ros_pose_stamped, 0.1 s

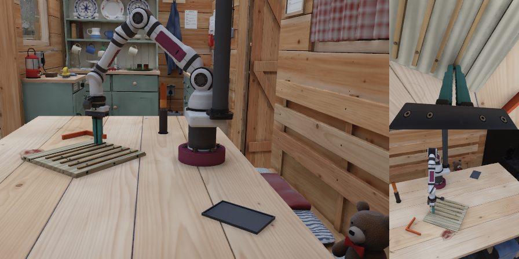R 385 -154 794, 0 0 -100, 93 -38 0, 5. Camera 188 1221 1149, -13 -97 -22, -99 12 2
pose: {position: {x: 0.3847, y: -0.1540, z: 0.7941}, orientation: {x: 0.830, y: 0.558, z: 0.000, w: 0.002}}
gripper: {position: 0.0050}

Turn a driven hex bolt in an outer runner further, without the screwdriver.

pose: {position: {x: 0.3846, y: -0.1540, z: 0.7861}, orientation: {x: 0.828, y: 0.561, z: 0.000, w: 0.002}}
gripper: {position: 0.0000}
